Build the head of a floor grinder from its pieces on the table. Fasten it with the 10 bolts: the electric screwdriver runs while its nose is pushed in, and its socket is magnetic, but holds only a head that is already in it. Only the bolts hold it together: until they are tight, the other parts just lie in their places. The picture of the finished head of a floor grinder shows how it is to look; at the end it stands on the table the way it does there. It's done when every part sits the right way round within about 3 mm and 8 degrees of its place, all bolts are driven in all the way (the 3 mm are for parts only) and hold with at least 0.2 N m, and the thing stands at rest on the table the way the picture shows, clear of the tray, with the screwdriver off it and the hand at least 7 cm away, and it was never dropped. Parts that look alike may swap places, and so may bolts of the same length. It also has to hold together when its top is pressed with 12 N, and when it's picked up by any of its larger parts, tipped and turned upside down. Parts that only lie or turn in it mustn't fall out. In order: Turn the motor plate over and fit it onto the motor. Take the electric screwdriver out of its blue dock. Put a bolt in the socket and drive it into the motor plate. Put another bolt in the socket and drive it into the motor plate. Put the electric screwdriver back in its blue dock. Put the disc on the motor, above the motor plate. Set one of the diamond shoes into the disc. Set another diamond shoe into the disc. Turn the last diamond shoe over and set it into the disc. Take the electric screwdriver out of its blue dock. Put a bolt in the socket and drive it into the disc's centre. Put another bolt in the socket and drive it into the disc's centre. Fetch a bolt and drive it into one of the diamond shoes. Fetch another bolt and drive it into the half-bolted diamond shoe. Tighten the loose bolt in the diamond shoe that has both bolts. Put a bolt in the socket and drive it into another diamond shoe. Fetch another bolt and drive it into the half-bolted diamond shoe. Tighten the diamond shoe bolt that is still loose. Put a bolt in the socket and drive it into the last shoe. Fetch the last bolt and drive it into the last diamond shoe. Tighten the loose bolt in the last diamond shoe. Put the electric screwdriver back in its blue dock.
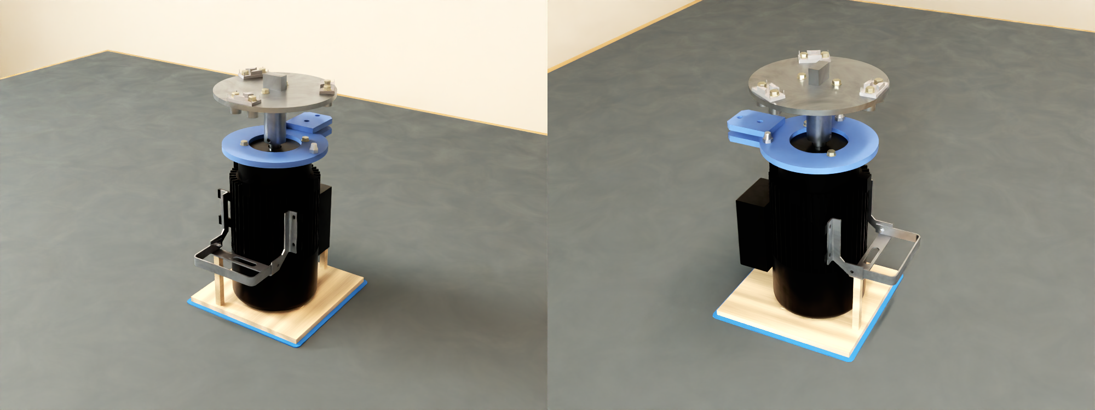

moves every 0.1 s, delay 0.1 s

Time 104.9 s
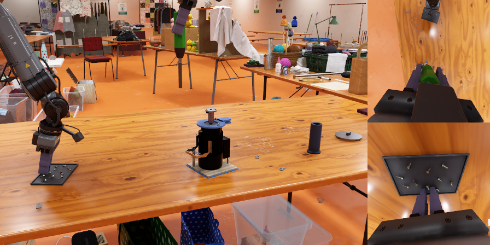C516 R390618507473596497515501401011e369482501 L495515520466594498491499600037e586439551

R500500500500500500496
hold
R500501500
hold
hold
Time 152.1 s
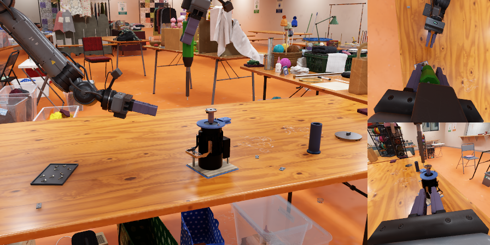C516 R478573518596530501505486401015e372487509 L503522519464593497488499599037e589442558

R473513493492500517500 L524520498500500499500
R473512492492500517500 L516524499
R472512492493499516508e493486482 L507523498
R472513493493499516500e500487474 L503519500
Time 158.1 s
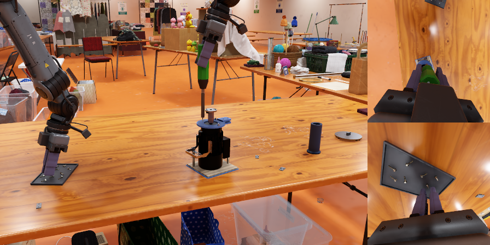C516 R395615498473594480563501422011e386481482 L513538518466594497488499599037e591448566

L500501500
L500501500
hold
L500501500
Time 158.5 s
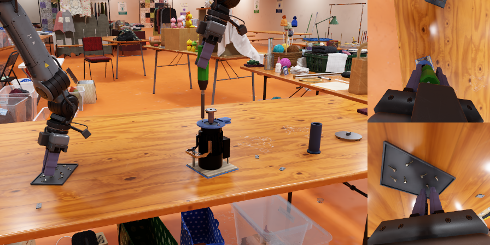C516 R395615498473594480563501422011e386481482 L513539518466594497488499599037e591449566

L501501500
L501501500
hold
hold
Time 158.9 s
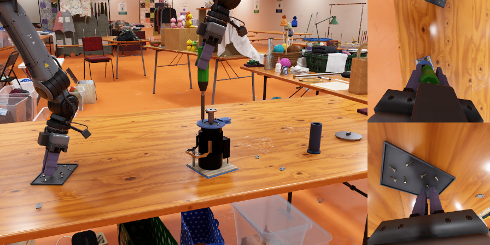C516 R395615498473594480563501422011e386481482 L513540518465594497488499599037e591449566

L500499500
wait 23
R500502500 L500500500
R499504500 L500501500
R499504500 L500501500
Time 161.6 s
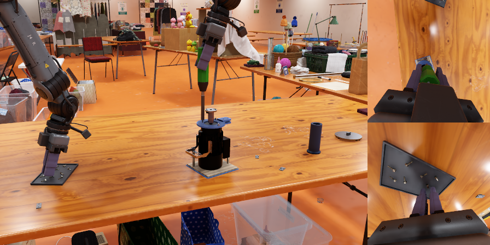C516 R395616498473594480563501422011e386481483 L513540518466594497488499599037e591449566

R499503499 L500501500
R500502499 L500502500
R500502500500500500496 L500503500
L501503500
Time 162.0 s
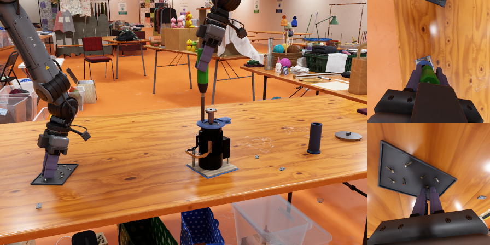C516 R395617498473594480563501422011e387482483 L512541518466594497489499599037e591450566

R500501500 L501504500
L500504500
hold
hold
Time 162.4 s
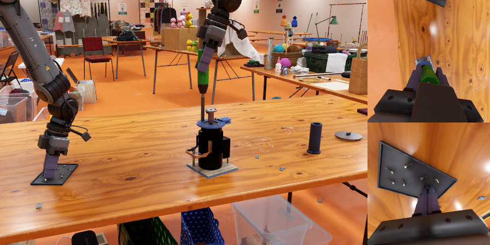C516 R395618498473594480563501422005e387482483 L513542518465594497489499599037e590450566

L500503501
R500500501501500498500
R501500502503500496500
R502500501504500495500
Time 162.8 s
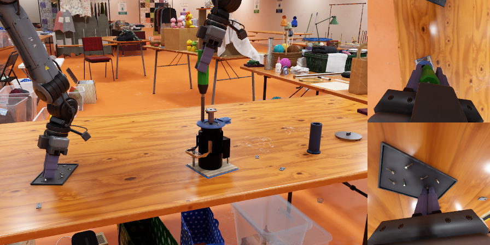C516 R395618499475595481563501422005e387482483 L513542518465594497488499599037e590450566

R502501501504500495500 L500503500
R502501502504500495500
R502501503504500494500 L500503501
R501501502507500491500 L500503501
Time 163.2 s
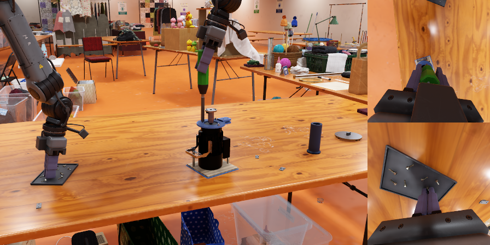C516 R397618499483598487563501422005e385480482 L513542518465594497489499599037e590450566

R500502501509500488500
R500501500507500491500
R500501501 L500503501
L500503501500500500500
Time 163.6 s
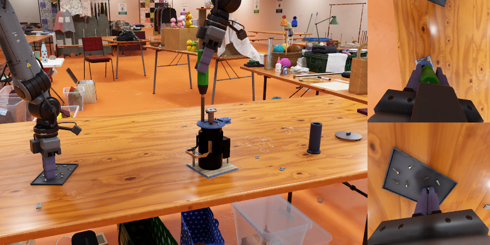C516 R397619500496600497563501422005e382477481 L513542518466594497489499599037e590450566

R502501501
L500503501
hold
R501501501500500500495
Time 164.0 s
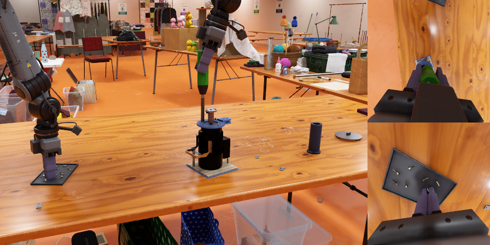C516 R397619500496600497563500422005e382477481 L513542518466594497489499599037e590451566

hold
L500503501
hold
hold
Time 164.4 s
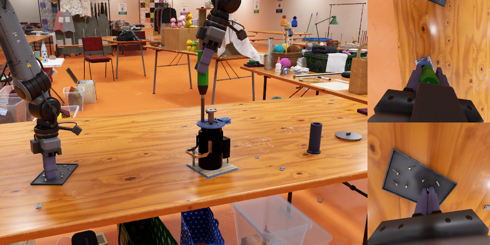C516 R397619500496600497563500422002e382477481 L513543518466594497489499599037e590451566

hold
hold
Le500499499
hold
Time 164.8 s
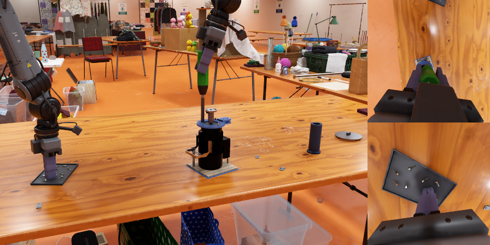C516 R397619500496600497563500422001e382477481 L513543518466594497488499599037e590451566

L500503501
hold
hold
hold
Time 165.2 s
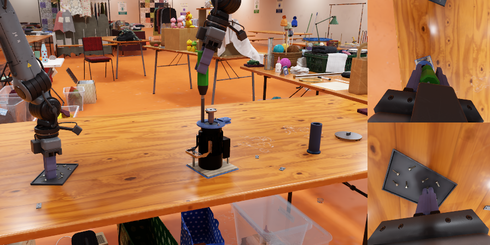C516 R397619500496600497563500422001e382477481 L512543518466594497488499599037e590450565

hold
hold
L500503501
hold
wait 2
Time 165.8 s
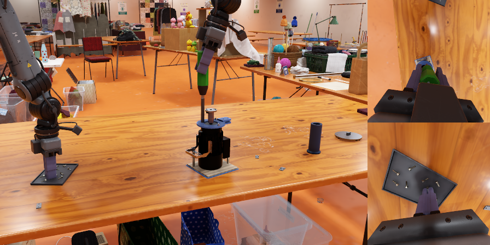C516 R397619500496600497563500422001e382477481 L512543518466594497488499599037e590450565

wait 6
R499499500 L500502501
R500495500 L500499501
R504490500500500499500 L500496501
R513485502501500498500 L500493501
R522482504502501495500 L500488501
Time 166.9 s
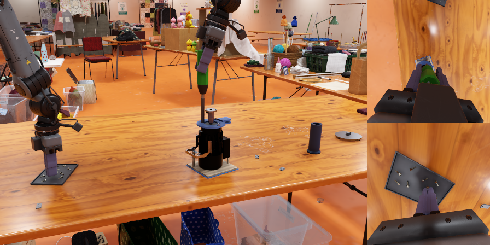C516 R399616500497600498563500422001e380476480 L512542518466594497488499599037e590450565

R531483507505502491500 L500484500
R535485508507502487500 L498479500
R537485508508502485500 L496470500
R537484507508502485500 L490465501
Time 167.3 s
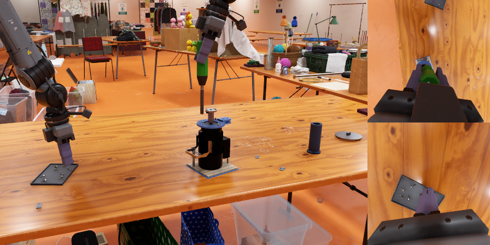C516 R413609504512599506561497421001e378471477 L512534519466594497488499599037e592447565

R537483507508502484500 L478465501e496484482
R536483508509502484500 L470469502
R535483508509502485500 L470476502
R536483507509501485500 L476482502
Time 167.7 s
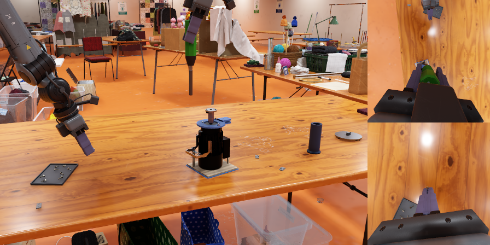C516 R429601507536592517557493418001e376469476 L502519519466594497488499599037e590441558

R537483507509501485500 L484488502
R536482508509502485500 L491493501
R536482508509502485500
R536481507509502485500
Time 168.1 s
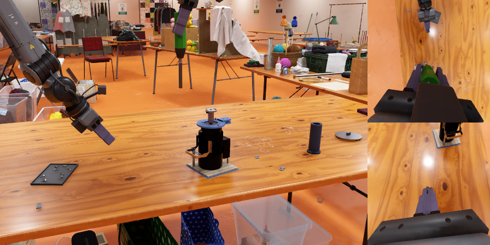C516 R446593511556578528553492416001e377469476 L495515520466594497488499599037e586439552

R536481507510501485500
R535481507510501485500e512508501
R535480507509501485500
R535480506509501485500
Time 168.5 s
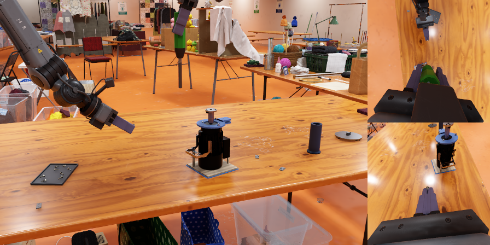C516 R462584514572558537550493414001e381472477 L495515520466594497488499599037e586439552

R535480507510501486500
R534480508510501486500
R534481507510501485500
R534481507509501486500
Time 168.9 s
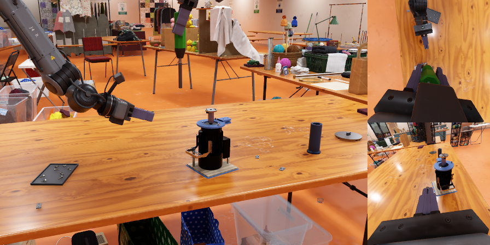C516 R478575517583535543547495412001e386478479 L495515520466594497488499599037e586439552

R534480507507501489500
R532481507505500492500
R528486508503500495500
R522490507
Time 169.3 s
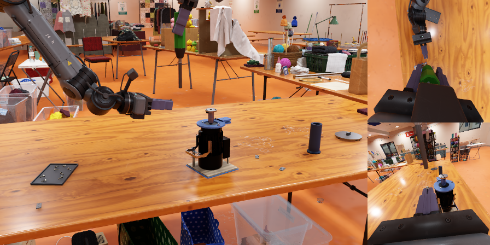C516 R492567520588517545546497411001e392484483 L495515520466594497488499599037e586439552

R515493506
R508496503
hold
hold
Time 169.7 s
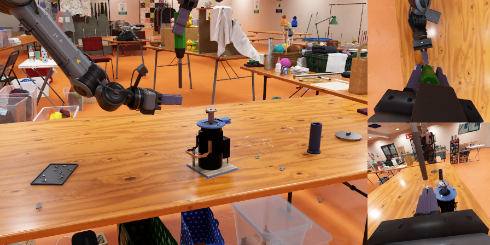C516 R498564523588516545546497411001e395485483 L495515520466594497488499599037e586439552

R500500500
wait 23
L501503500
L501506500
L500507501
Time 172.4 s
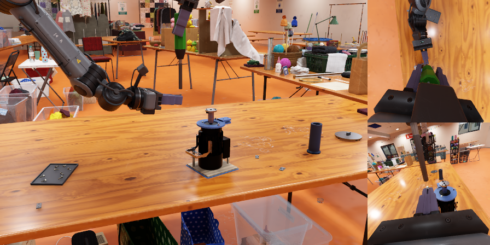C516 R498564523588516545546497411001e395485483 L496516520466594497488499599037e586439552

L500506500
R500499500 L500504500
L500503500
L500502500
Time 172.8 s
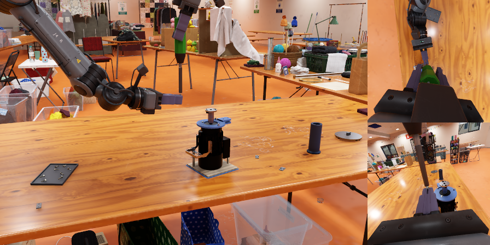C516 R498564523588516545546497411001e395485483 L495519520466594497488499599037e586441553

L500501500
L500501500
L500502500
L501502500
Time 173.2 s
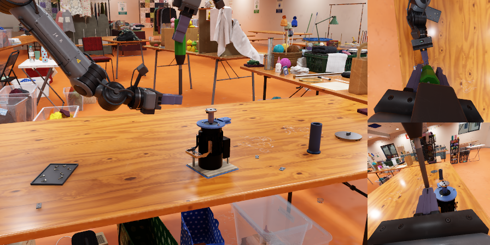C516 R498564523588516545546497411001e395485483 L495520520466594497488499599037e586442553

L501503500
L501504500
L500504500
R501498500501500499500 L500504500
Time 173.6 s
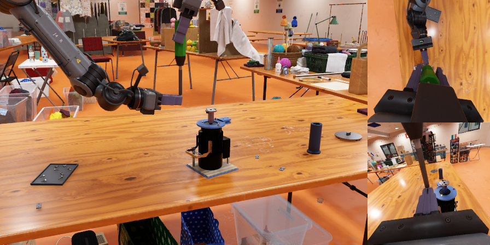C516 R498565523588517545546497411001e395485483 L495521520465594497489499599037e586443553

L500505501
hold
hold
L500499500
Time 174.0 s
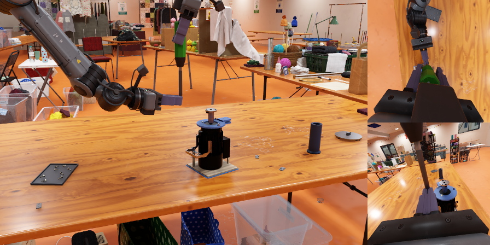C516 R498565523588517545546497411001e395485483 L495522520466594497488499599037e586443553

L500497500
L500498500
L500499500
hold
hold
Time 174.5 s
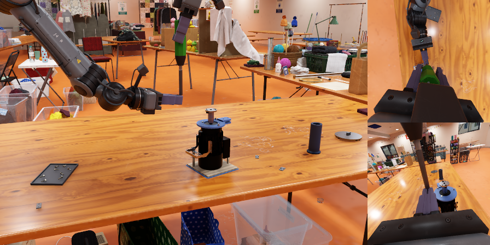C516 R498564523588516545546497411001e395485483 L496520520466594497488499599037e586443553

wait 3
R499500500500500500514
R500500500500500500510
R500500500
hold
L500499500
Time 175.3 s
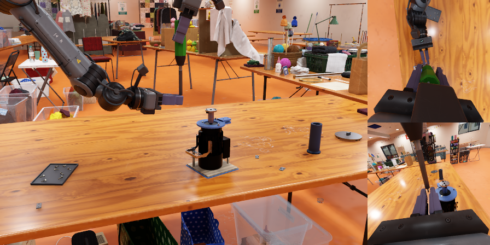C516 R498564523588516545546497411015e395485483 L496521520466594497488499599037e586443553

R497501498
R494502496
R488503493
R482504489
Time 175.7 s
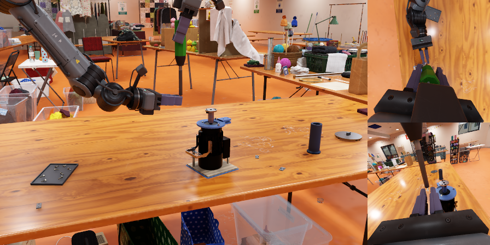C516 R497564522588516545546497411011e395485483 L496521520466594497488499599037e586443553

R476502483 L503499499
R471499477 L508500499
R471498476 L516500497
R475498479 L526501496
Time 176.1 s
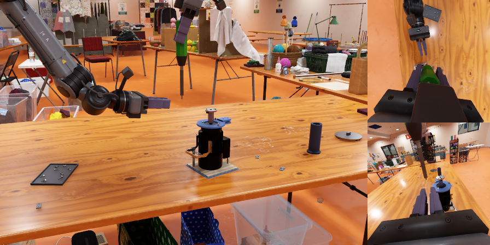C516 R487565515588516545546497411011e389481481 L497521520466594497488499599037e587443554

R482498485 L537502494
R489499490 L545503492
R495500495 L546505492e516490525
R498500498 L542508493
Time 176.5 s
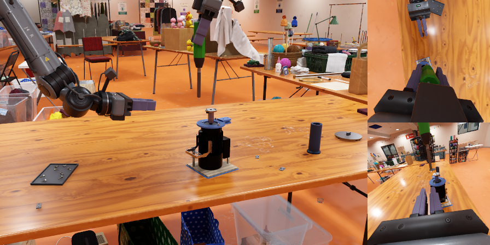C516 R478564507588516545546497411011e385478480 L512522518465594497489498599037e593440564

L530516496
L515524498
R500500500 L504526500
L500521500
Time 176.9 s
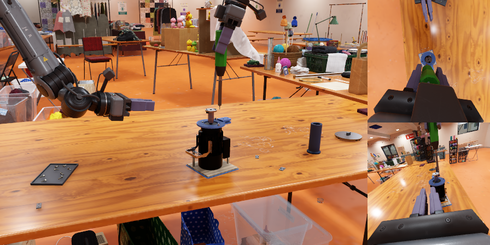C516 R477564507588516545546497411011e384478479 L526530516465594497489499599037e596441571

L499515500
L499511500
L499507500
hold
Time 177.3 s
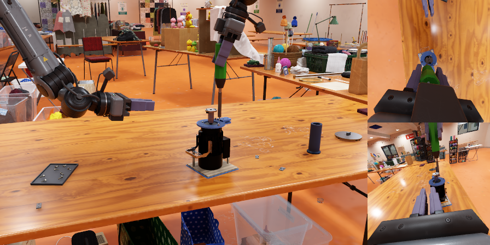C516 R477564507588516545546497411011e384478479 L525538516466594497489499599037e595445571

hold
hold
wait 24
L500500500
hold
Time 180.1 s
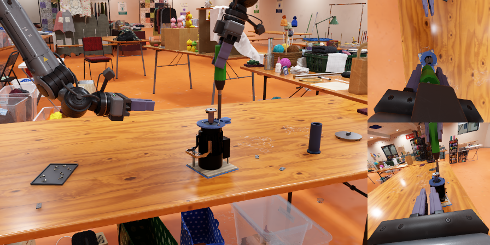C516 R477564507588516545546497411011e384478479 L525538516466594497488499599037e595445571

L501501500
hold
L500501500
L500501500
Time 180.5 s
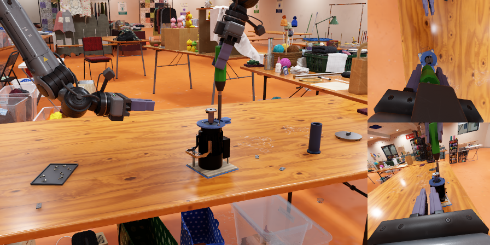C516 R477564507588516545546497411011e384478479 L525539516466594497488499599037e595446571

L500501500
hold
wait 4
L500500500
L500501500
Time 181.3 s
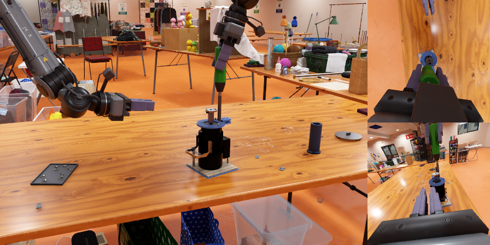C516 R477564507588516545546497411011e384478479 L525540516466594497488499599037e595446571

L500502500
L500502500e499498498
L501503500
L501503500
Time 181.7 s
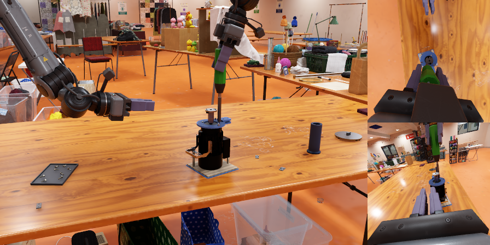C516 R477564507588516545546497411011e384478479 L525541516466594497488499599037e594446570

L500504500
L500504500
hold
L500503500
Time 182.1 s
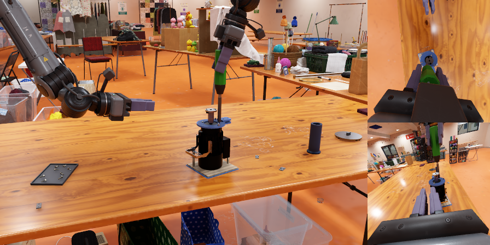C516 R477564507588516545546497411011e384478479 L525542515465594498488498599037e594446570

hold
hold
L500503501
hold
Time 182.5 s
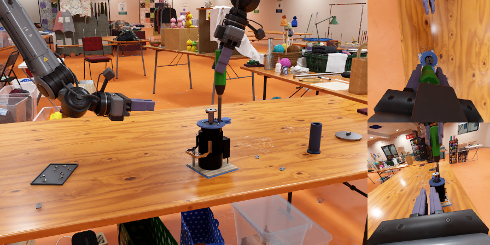C516 R477564507588516545546497411011e384478479 L525542515465594498489498599037e594446570

hold
L500503500
hold
L500503501
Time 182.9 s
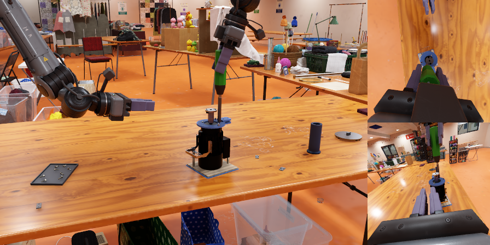C516 R477564507588516545546497411011e384478479 L526542515465594498488498599037e594447570

hold
L500503501
hold
L500503500
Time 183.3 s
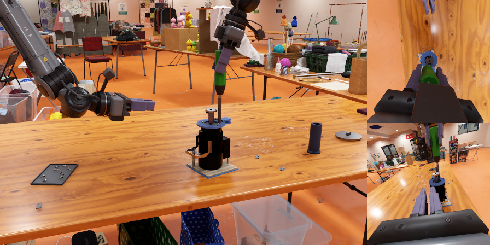C516 R477564507588516545546497411011e384478479 L525542515465594497488499599037e594447570

hold
hold
L500503501
hold
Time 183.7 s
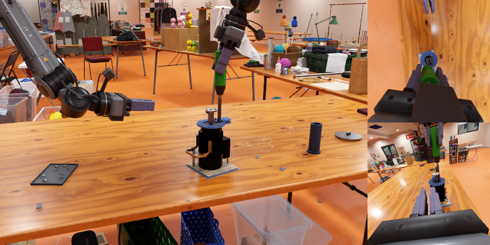C516 R477564507588516545546497411011e384478479 L525542515465594498489498599037e594447570

hold
L500503500
hold
L500503500
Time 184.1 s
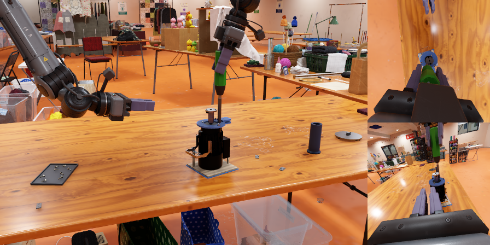C516 R477564507588516545546497411011e384478479 L525542515465594497488498599037e594447570

hold
L500503501
L500504501
hold
